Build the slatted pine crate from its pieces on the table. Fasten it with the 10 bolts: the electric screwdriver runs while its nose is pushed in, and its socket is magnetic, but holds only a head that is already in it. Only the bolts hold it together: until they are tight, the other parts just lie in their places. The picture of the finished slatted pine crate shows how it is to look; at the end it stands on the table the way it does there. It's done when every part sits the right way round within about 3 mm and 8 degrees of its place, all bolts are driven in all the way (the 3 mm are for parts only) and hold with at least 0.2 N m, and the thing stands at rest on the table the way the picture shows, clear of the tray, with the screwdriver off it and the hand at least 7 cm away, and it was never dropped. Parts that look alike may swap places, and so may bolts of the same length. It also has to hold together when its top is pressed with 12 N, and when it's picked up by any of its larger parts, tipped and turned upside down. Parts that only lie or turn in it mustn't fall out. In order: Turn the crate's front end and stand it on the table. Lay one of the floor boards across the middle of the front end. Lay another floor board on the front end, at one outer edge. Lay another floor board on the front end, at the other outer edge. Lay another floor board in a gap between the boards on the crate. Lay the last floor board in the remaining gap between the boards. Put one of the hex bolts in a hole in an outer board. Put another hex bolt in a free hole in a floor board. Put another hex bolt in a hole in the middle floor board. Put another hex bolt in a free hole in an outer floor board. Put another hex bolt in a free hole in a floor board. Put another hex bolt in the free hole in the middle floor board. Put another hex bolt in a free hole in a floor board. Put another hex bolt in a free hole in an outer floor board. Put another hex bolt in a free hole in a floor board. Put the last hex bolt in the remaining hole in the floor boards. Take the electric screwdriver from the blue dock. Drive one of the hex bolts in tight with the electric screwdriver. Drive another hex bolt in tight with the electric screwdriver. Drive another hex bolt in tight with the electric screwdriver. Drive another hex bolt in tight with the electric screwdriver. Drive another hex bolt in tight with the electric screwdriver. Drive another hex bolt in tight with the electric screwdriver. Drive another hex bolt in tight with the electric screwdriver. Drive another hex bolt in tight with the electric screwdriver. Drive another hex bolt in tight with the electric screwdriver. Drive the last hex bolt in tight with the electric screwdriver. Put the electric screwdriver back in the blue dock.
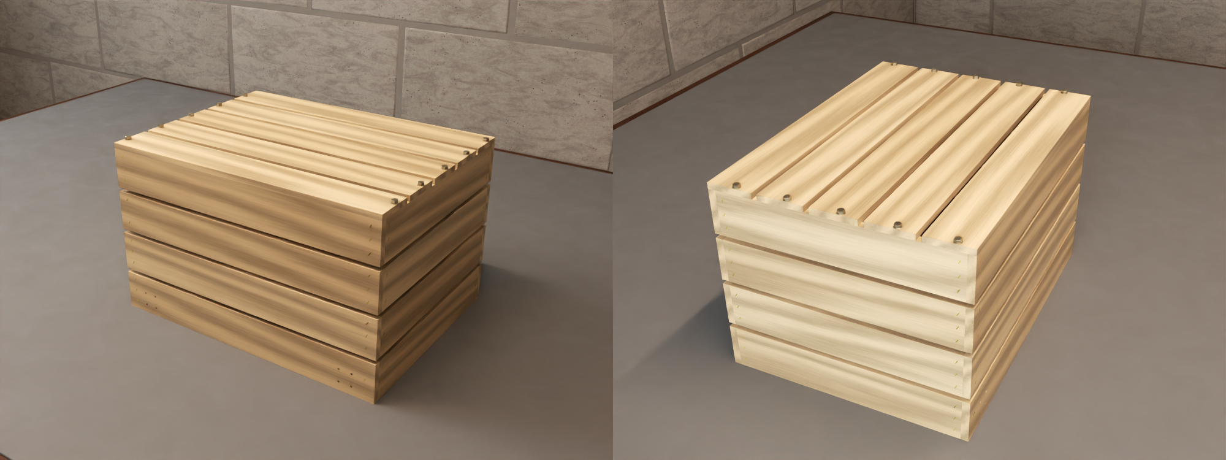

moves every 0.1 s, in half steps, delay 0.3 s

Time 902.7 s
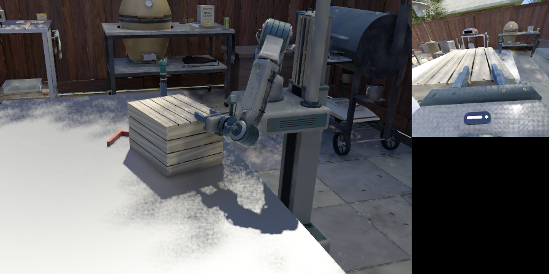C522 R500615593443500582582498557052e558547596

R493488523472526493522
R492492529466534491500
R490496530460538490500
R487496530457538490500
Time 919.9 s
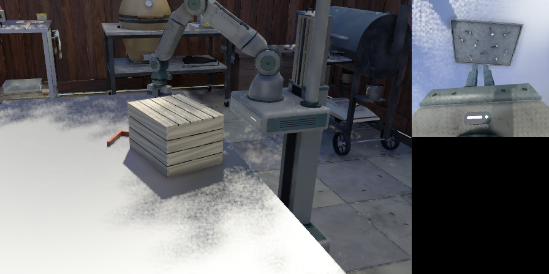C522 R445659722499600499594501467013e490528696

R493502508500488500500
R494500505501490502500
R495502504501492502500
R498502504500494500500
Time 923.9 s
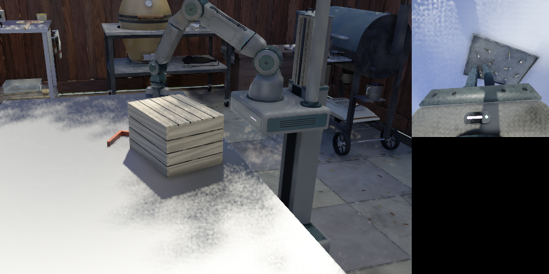C522 R442664731499600500599501488013e487534705

hold
hold
R500502500500500500487
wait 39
R499498498
R499486498
R502468493
R509450483504498499500
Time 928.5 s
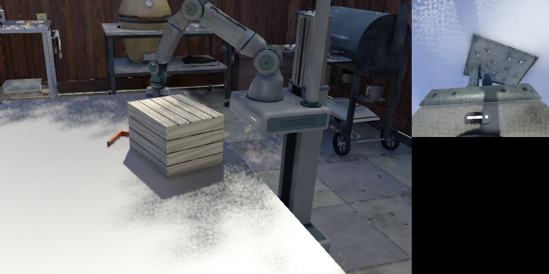C522 R442664731499600500599501488006e487535704

R518442464512496499500
R528440444520494500500
R536440432523492500500
R538438428524492499500e546450379
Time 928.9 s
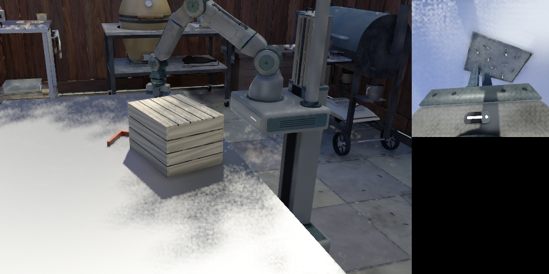C522 R443658729499600501599501489006e490530702

R538438428524494499500
R537438424526492501500
R540438424527492499500
R539440425527492499500
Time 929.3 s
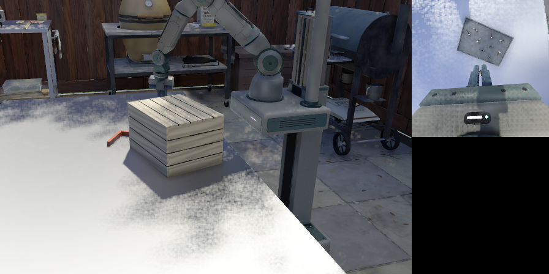C522 R449645716499599516600502495006e498518680

R537440427524492499500
R535438428524494499500
R537440427526494501500e584490426
R539442422527492499500
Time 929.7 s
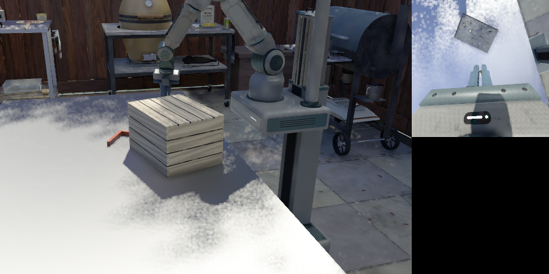C522 R457632699497594534600503501006e513510657

R541446421527492499500
R541448421526492501500
R540452417527492502500
R541458416527492502500e565512453
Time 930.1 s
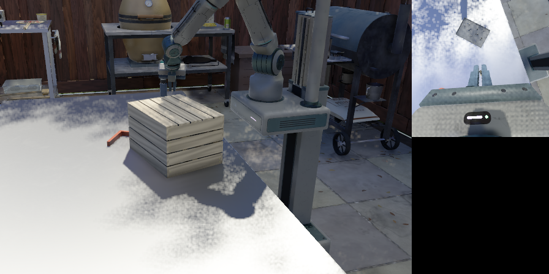C522 R465619683495586550600502507006e530507642

R542466413527494502500
R544472409527492502500
R543478404528492504500
R540482404526492505500
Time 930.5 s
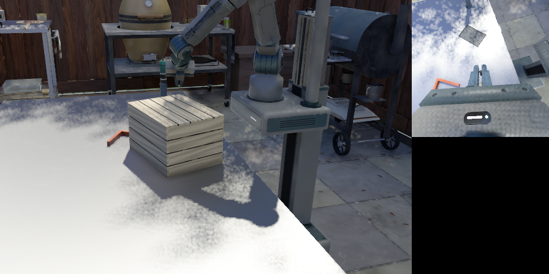C522 R474608665490575565599501514006e546507633

R540488404524492505500e545544443
R544496406524492505500
R547502406525492506500
R547504406525492506500
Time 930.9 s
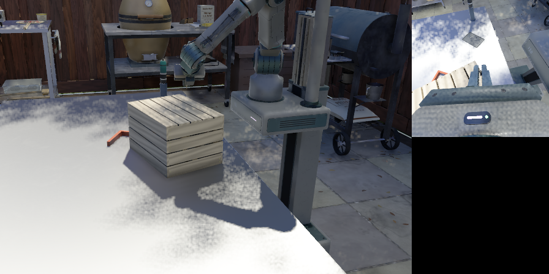C522 R483603645484561578598500519006e556513622

R544504406524494505500e534564449
R543504404524494505500
R541504406525492506500
R542504410523492507500
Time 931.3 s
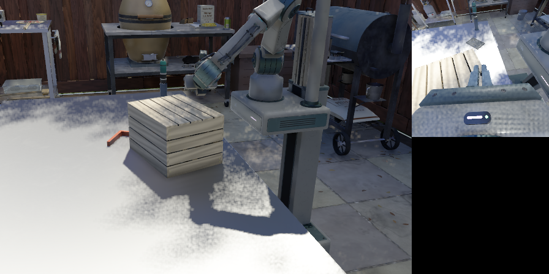C522 R492603624477545586597500526006e565524610

R541506418522492506500e522570463
R534510429518494504500
R524516449512496503500
R511522474507498502500
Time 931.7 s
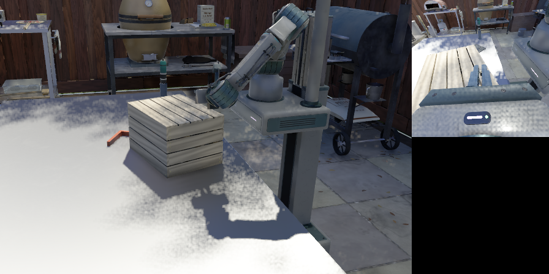C522 R501604604471528591595498531006e571539600

R503524490
R500520497
R500512500
R501506502
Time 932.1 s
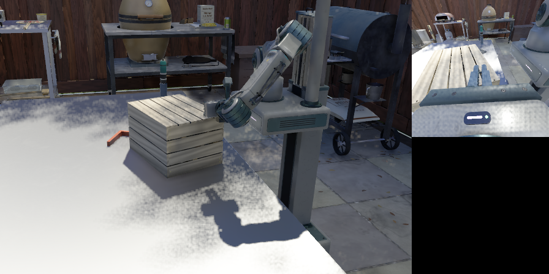C522 R506607592467518593594497534006e573550595

R500504500
hold
hold
hold
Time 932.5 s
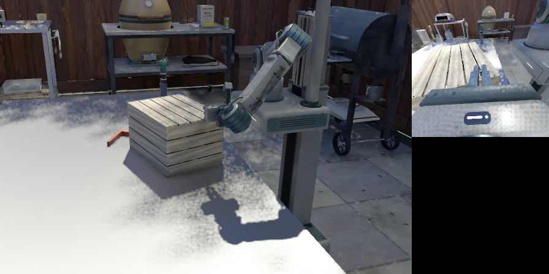C522 R507610592467518593594497534006e572552594

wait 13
R502500503
R508498507
R516498511
R523500517
R529500521
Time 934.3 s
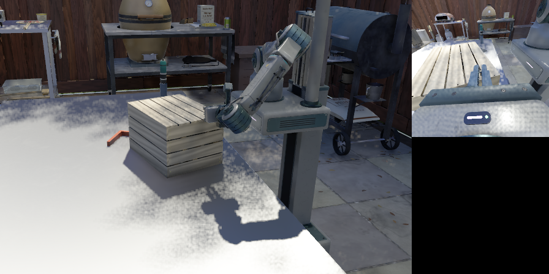C522 R507611592467518593594497534006e572552594

R525500519e526490508
R518502514
R512504509
R506504505
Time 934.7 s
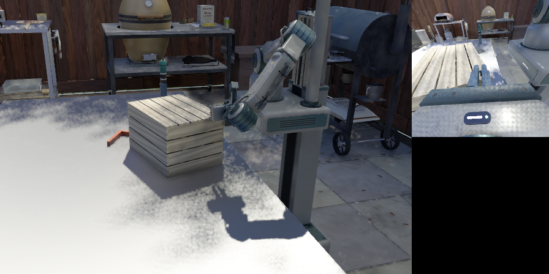C522 R512610595467518593594497534006e576549596

R504504502
R500504500
hold
hold
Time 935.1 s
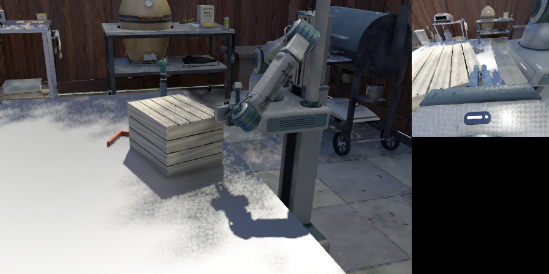C522 R514611597467518593594497534006e579548596

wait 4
R501502502
R501504502
R500506500
R500506500
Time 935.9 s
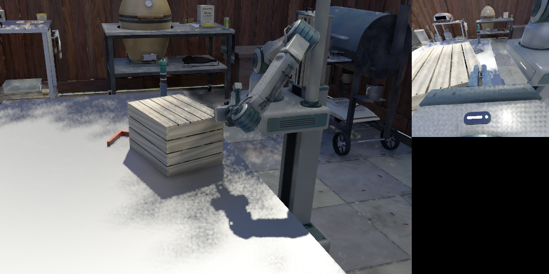C522 R514612597467518593594497534006e579549596

R500506500
R500506500
R500508500
hold
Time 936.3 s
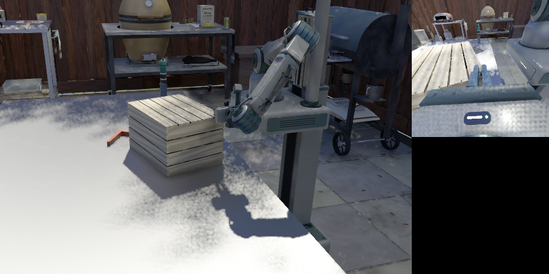C522 R515613597467518593594497534006e579549596

R498506501499500498500
R498504501
hold
hold
hold
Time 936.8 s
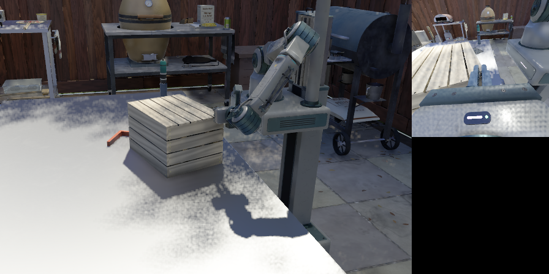C522 R515613597467517593594497534006e579550596

hold
hold
Re446466508
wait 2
R503502500
R503502498
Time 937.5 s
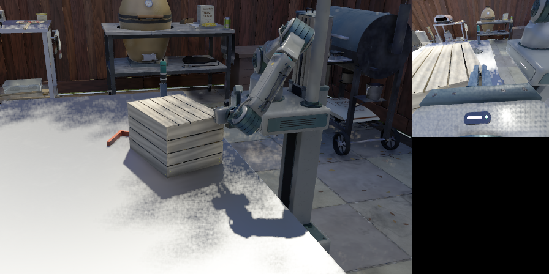C522 R515613597467517593594497534006e575548596

hold
R499502498
R497502500
R497502502
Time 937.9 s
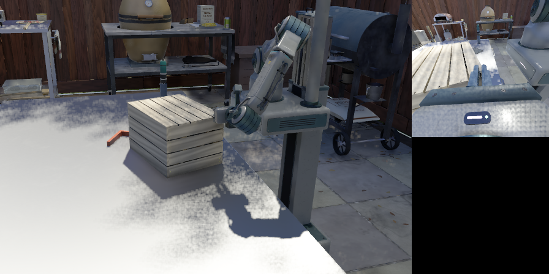C522 R515613597468517593594497533006e572546597

hold
R501502502
hold
R503502500
R502502499
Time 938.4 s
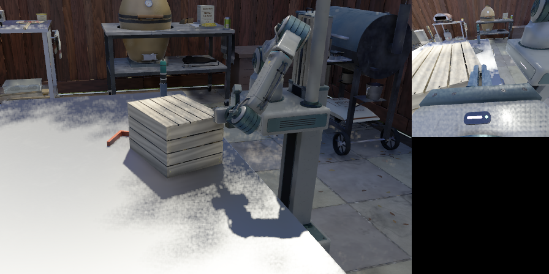C522 R514613597468517593594497533006e572546597

R502502496
hold
R498502497
R496502498
R494502499
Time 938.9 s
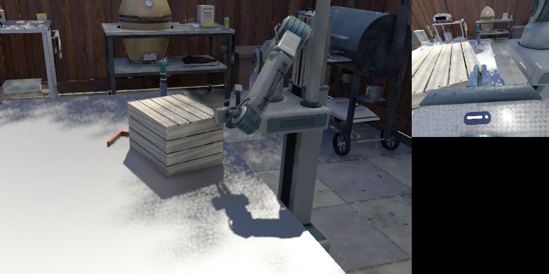C522 R515613597468517593594497533006e572546597

R500500500
R500500500500502500500
hold
R501502502500504500500
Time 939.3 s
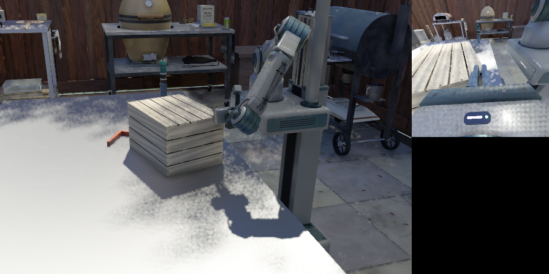C522 R514613597468518593594497533006e572546597

R503502500500504500500
R500504500500504500500
R500504500496502498500
R501504502
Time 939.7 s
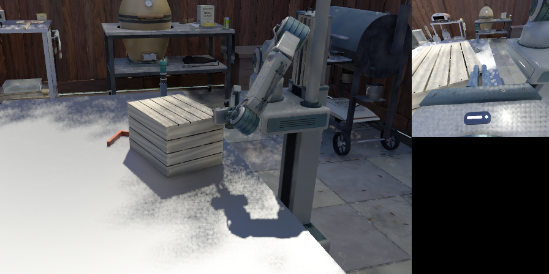C522 R515613597470518594595497531006e571546596

R501504502496502498500
R502504499496502498500
R502504499495502496500
R502504499495500496500
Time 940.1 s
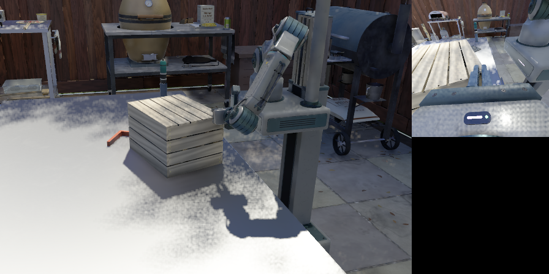C522 R515614597471520594595496530006e570546596

R500504500495500496500
R500506500496502498500
R502506499496502498500
R502506499496502498500
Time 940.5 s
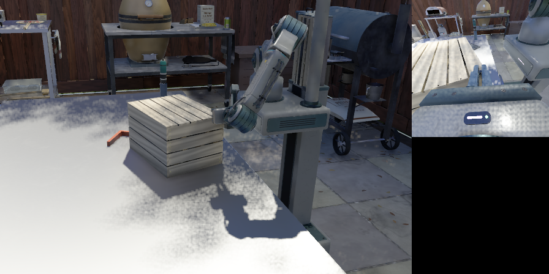C522 R515615597472523593596496529006e569545597

R500504500495500496500
R500504500495500496500
hold
hold
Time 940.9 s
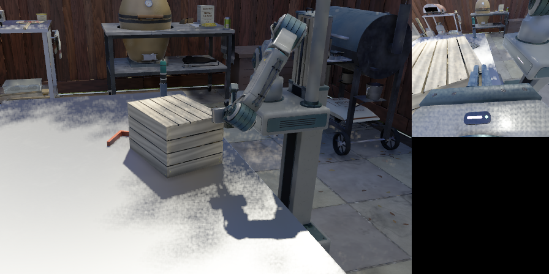C522 R515615597474525593596495528006e569545597

hold
hold
R502502499
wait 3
R502502499499502498500
R500502500
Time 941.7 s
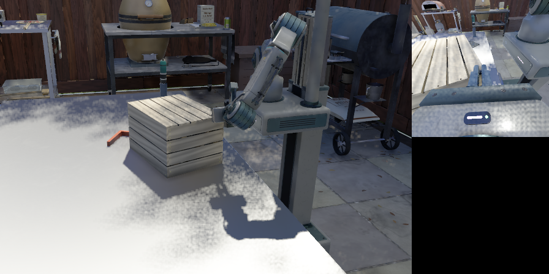C522 R515615597474527593596495528006e569543598

R500502500500502500500
R500502500500502500500
R500502500499504498500
R503502500
hold
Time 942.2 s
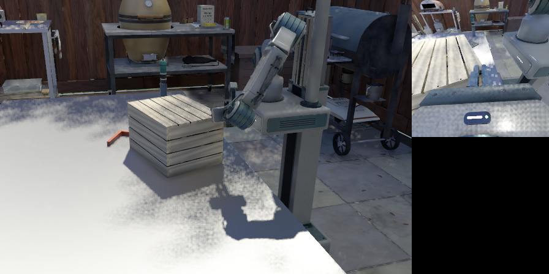C522 R515615597475527593596495527006e568544598

R502502499
R502502499500500500500
hold
hold
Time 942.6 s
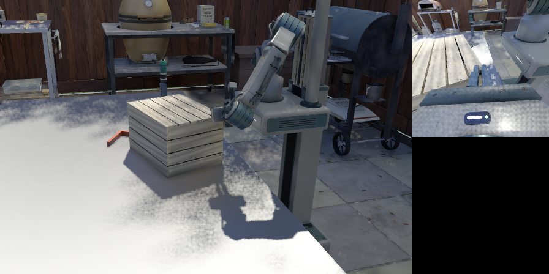C522 R515615597477527593596495526006e568544598

R500502500
R501502502
R502502503
hold
R504502502
R507502502
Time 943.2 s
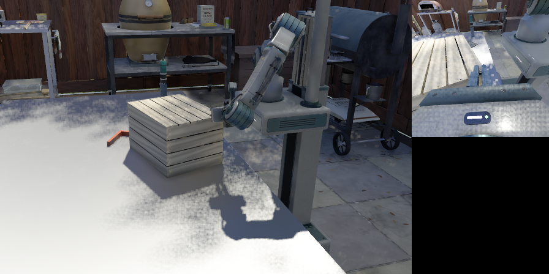C522 R515615597477527593596495526006e568544598

hold
R507502500
R504502499
R502502499
R499502498499500498500
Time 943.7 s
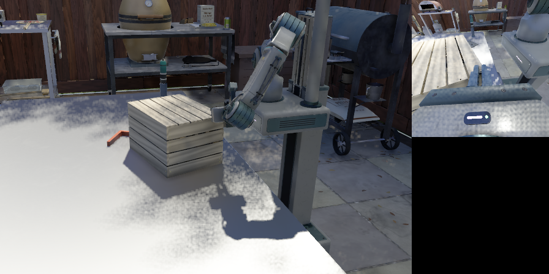C522 R515615597476527593596495526006e568543598

hold
R499502498
hold
R500504500500502500500
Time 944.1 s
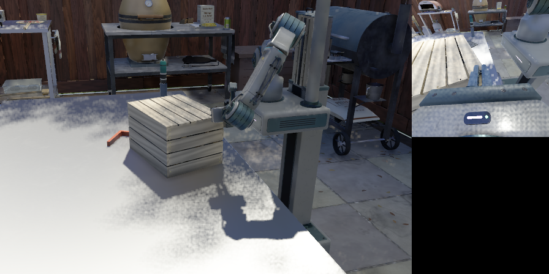C522 R515615597476527593596495526006e568544598

R500502500500504500500
hold
hold
R500502497
hold
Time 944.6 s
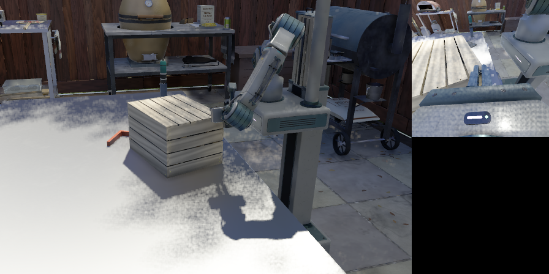C522 R515615597478527594597495524006e567544597

hold
R500502500
R499504498
R499502496
hold
R496502495
R495502494
R495502494
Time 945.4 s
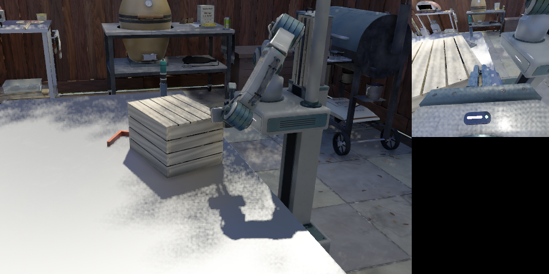C522 R515615597478526594597495524006e567544597

R496504495
R500500500500500500500
hold
hold
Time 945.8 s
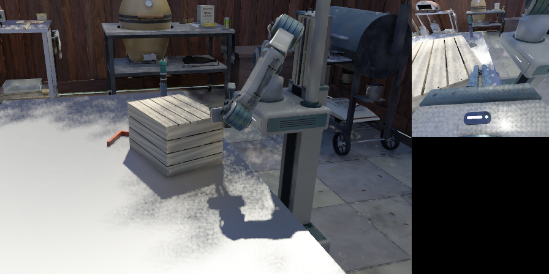C522 R514615597479526594597494524006e566545597

hold
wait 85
R500500500500500500515
R500500500500500500509
hold
